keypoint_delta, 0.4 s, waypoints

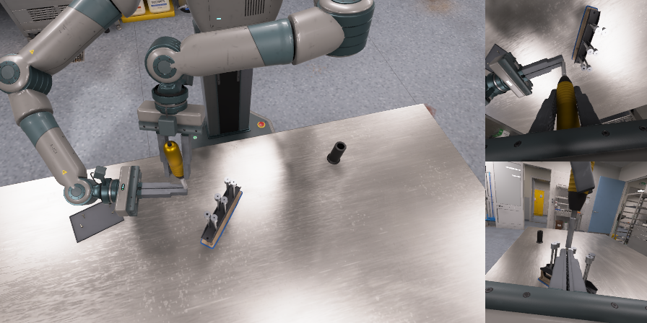R -142 740 335, 99 8 7, 7 0 -100, 2. L -135 614 325, -3 91 -41, 100 -1 -9, 33. Camera 922, 2 87 50, 100 -3 0

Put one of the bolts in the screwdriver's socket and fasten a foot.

R499501500501500495500500504 L500502500466501505532501499
